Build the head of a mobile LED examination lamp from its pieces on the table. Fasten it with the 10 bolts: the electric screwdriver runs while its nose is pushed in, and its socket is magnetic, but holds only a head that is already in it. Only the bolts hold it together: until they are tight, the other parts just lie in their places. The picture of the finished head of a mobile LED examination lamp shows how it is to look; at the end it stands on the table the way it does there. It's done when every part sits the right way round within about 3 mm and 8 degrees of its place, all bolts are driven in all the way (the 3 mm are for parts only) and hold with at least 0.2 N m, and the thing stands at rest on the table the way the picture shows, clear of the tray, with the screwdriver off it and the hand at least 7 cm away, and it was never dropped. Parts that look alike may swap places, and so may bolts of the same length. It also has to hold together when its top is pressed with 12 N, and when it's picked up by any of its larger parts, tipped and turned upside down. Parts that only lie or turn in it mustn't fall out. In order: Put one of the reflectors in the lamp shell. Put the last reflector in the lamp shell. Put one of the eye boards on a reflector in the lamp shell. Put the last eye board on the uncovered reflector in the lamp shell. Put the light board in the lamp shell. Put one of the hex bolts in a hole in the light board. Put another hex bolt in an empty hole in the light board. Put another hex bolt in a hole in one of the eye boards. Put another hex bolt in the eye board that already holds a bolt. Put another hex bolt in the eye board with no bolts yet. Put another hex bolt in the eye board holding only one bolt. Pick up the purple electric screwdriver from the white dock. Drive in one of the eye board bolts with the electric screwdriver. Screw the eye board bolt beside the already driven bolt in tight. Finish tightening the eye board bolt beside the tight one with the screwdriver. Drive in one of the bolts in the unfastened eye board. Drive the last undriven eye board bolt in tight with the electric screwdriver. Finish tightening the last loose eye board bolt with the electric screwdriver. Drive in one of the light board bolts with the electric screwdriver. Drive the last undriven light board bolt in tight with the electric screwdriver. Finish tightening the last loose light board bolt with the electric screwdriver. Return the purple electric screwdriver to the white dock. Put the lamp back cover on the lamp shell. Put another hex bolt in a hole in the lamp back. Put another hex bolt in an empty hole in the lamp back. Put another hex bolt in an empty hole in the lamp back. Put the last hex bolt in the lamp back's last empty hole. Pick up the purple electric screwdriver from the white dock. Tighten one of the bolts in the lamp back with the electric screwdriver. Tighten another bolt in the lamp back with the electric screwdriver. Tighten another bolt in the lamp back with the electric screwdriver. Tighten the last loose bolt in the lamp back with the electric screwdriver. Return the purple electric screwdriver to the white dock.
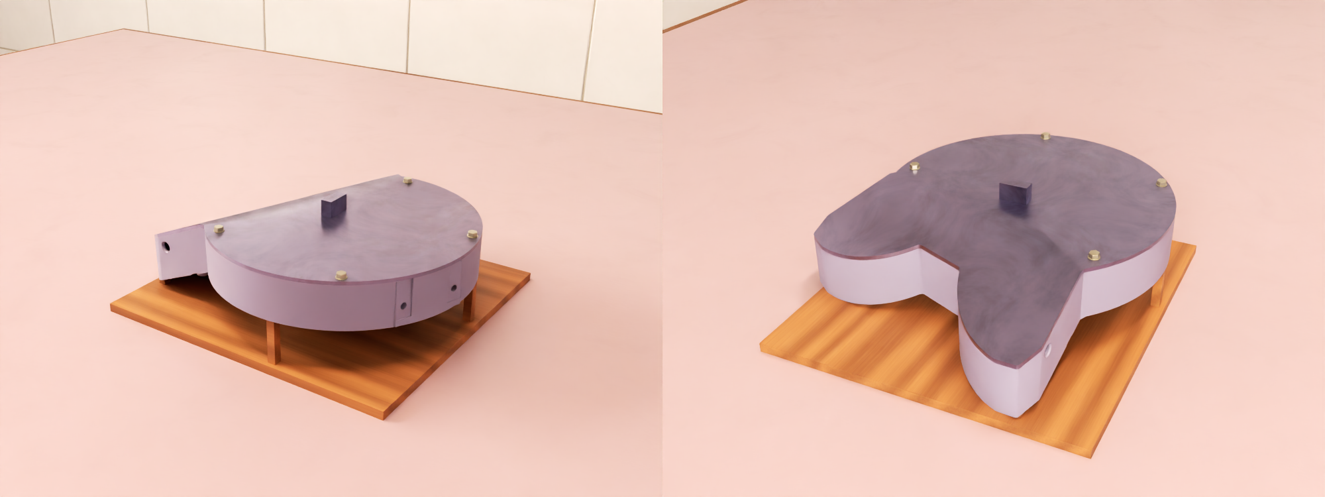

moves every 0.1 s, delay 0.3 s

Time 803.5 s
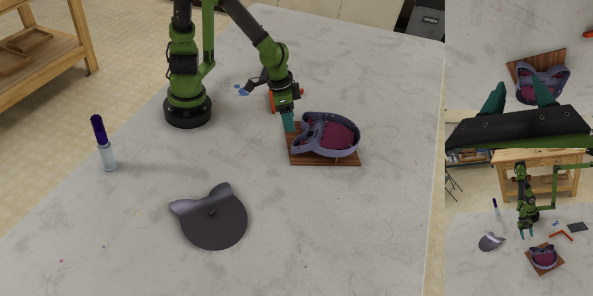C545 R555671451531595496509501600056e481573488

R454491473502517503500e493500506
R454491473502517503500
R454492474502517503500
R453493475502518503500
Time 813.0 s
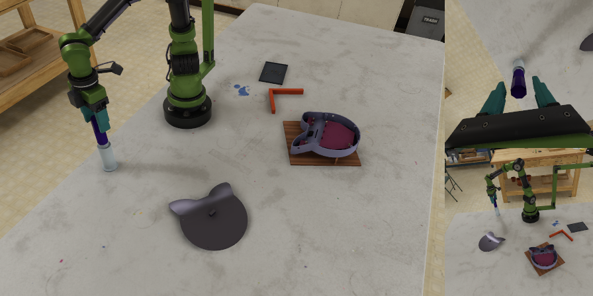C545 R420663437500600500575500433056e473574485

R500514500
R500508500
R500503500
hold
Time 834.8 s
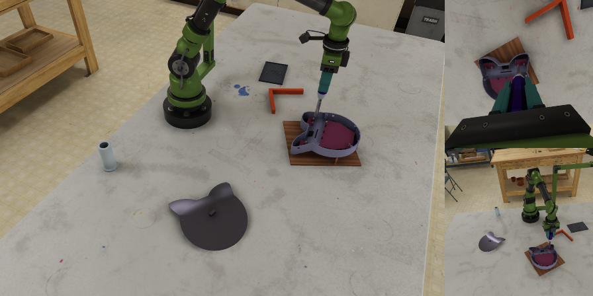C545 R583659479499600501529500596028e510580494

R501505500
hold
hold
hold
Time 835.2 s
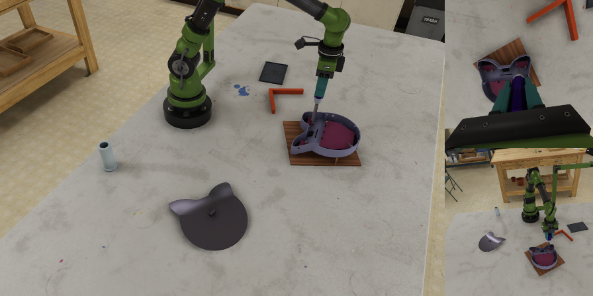C545 R581664478500600500529499596028e509580494

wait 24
R500499500500500499500
hold
hold
hold
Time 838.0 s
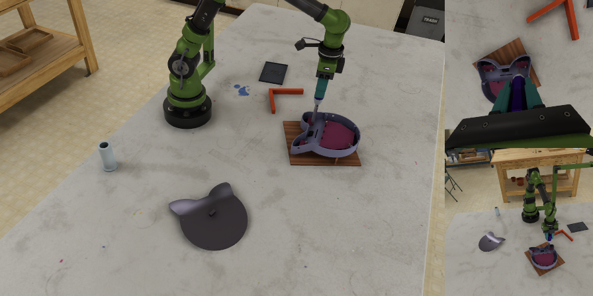C545 R581664478500600501529499596028e509580494

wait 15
R500501500
R500502500
R500503500
R500502499
hold
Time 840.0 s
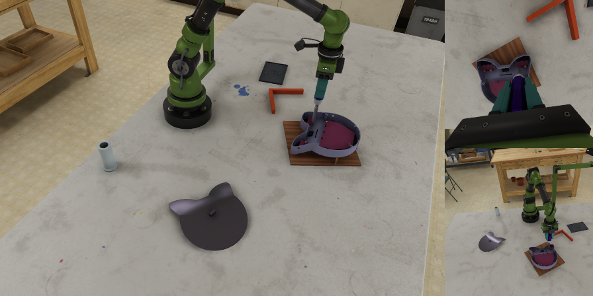C545 R581665478501600501529499596028e509580494

hold
R500500500
hold
hold
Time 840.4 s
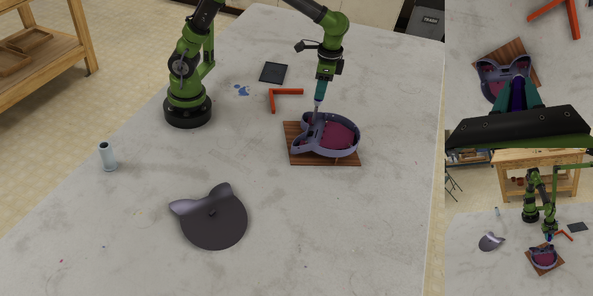C545 R581666478501600501529499596028e509580493

hold
hold
hold
hold
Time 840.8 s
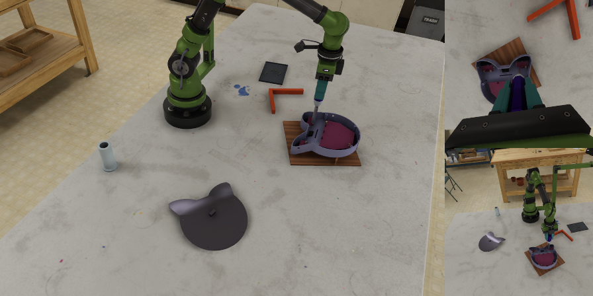C545 R581666478501600501529499596028e509580493

hold
hold
hold
hold
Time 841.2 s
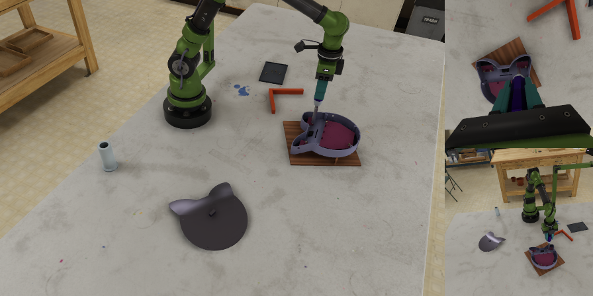C545 R581666478501600501529499596028e509580493

hold
hold
hold
hold
hold
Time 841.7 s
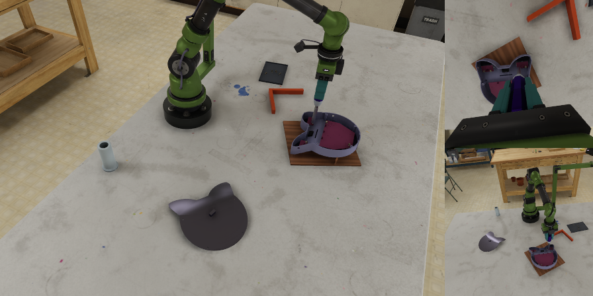C545 R581666478501600501529499596028e509580493

hold
hold
hold
hold
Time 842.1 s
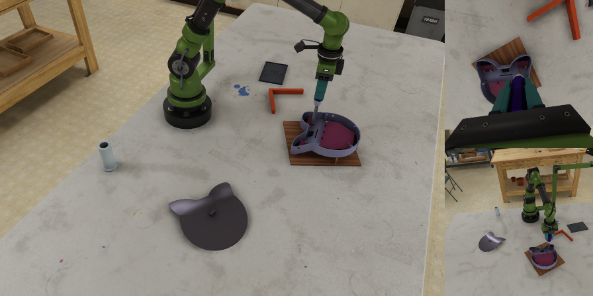C545 R581666478501600501529499596028e509580493

R500501500
R500502501
hold
R501502501
R501502501
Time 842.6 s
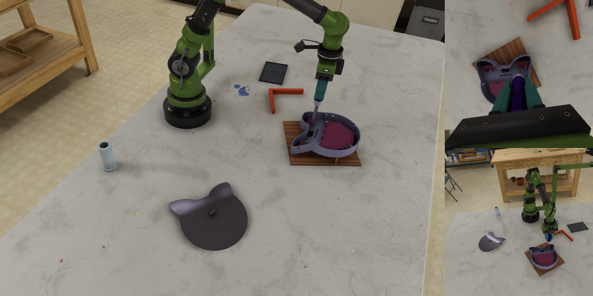C545 R581666478501600501529499596028e509580493

hold
R501502501
R501502502
R501502502
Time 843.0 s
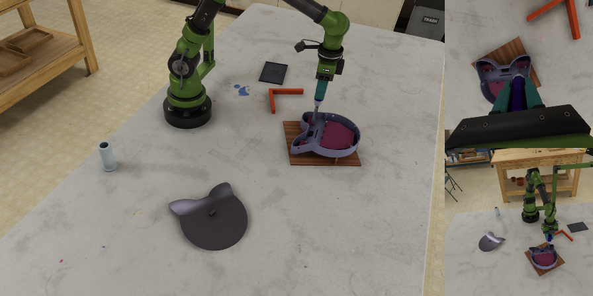C545 R581666478501600500529499596028e510580494

hold
hold
hold
R499502500
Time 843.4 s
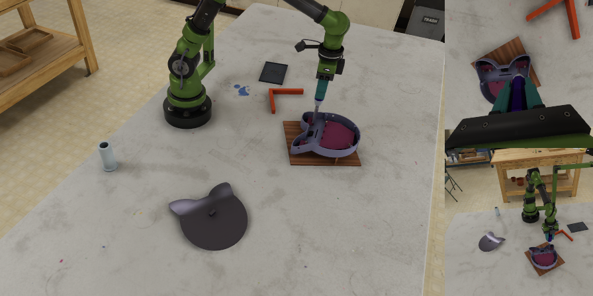C545 R581666479501600500529500596028e510581494

R498502499
hold
hold
hold
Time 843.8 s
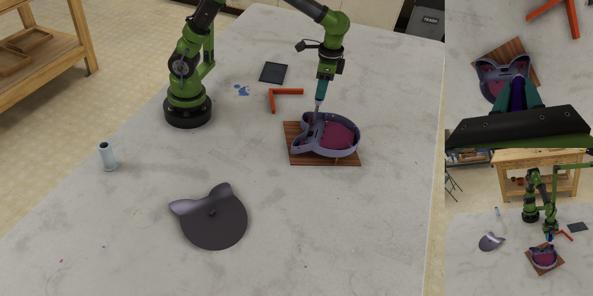C545 R582666479501600500529500596028e510580494

hold
hold
hold
hold
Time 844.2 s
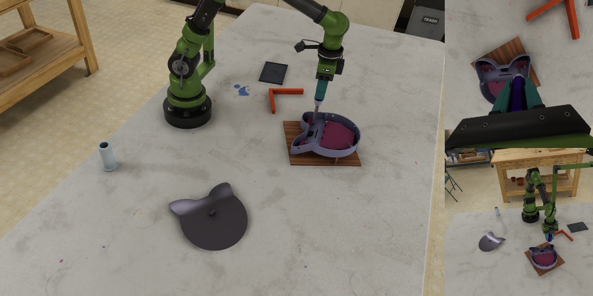C545 R581666479502600501529499596028e509580494

hold
hold
hold
hold
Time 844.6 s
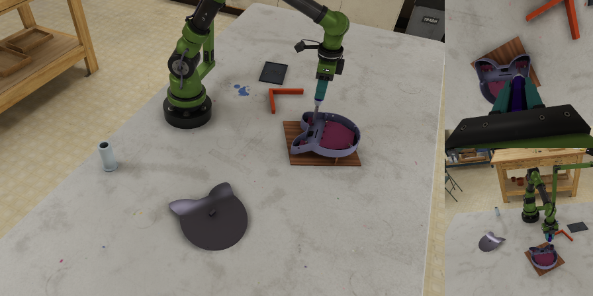C545 R581666479502600501529499596028e509580494

hold
hold
hold
hold
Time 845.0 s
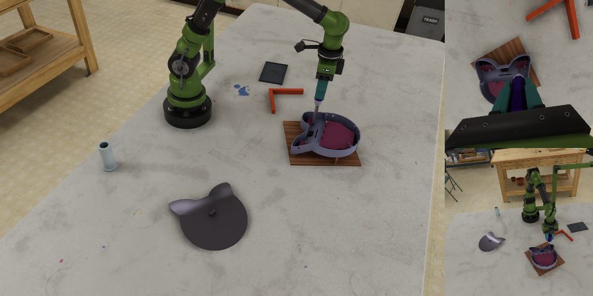C545 R581666479502600501529499596028e509580494

hold
hold
R500503500
R500504500
R500504500
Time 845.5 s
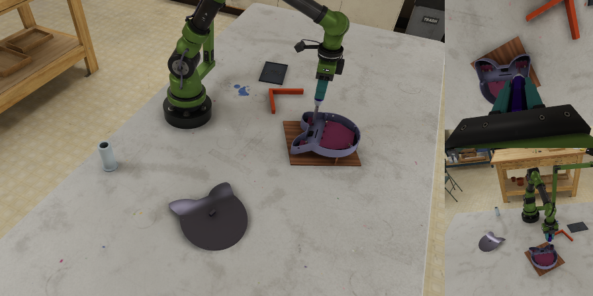C545 R581666479502600501529499596028e509580494

R499505500
hold
hold
hold
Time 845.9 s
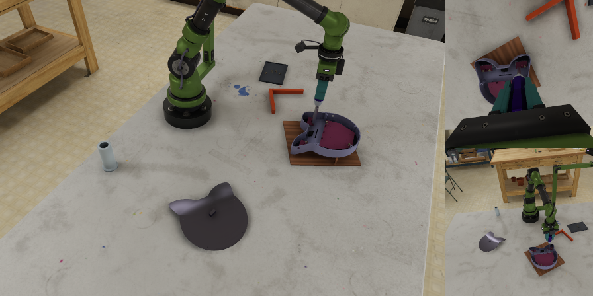C545 R581666479501600501529499596028e510581494

hold
R500503500
R500501501
R501500501
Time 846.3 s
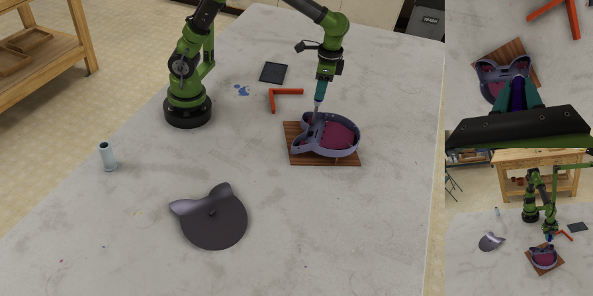C545 R581666479501600500529499596028e510581494

hold
hold
hold
hold
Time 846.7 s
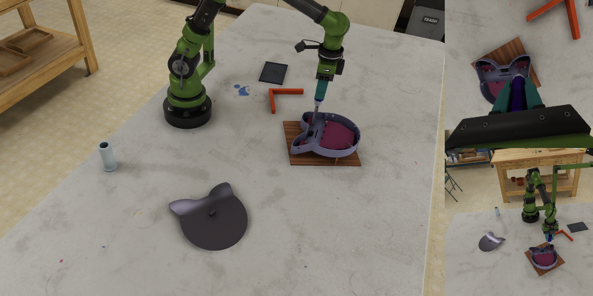C545 R581666479501600500529499596028e510581494

hold
hold
hold
hold
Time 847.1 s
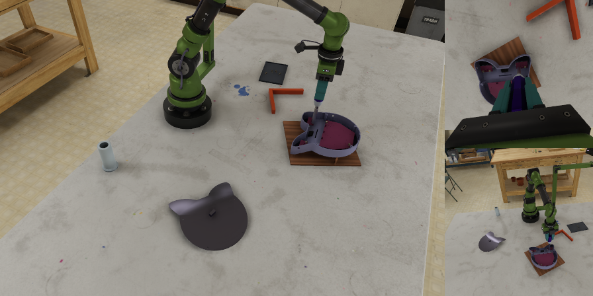C545 R581666479501600500529499596028e510581494

hold
hold
hold
hold
